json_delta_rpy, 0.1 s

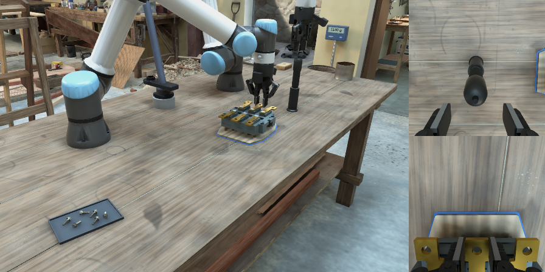R 430 115 95, 0 1 -100, 100 8 0, 25. L 463 331 278, 0 0 -100, 0 -100 0, 56. Camera 1072 -979 520, -59 69 -42, 76 65 1

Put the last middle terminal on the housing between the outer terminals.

{"right": {"grip": 0.42}}
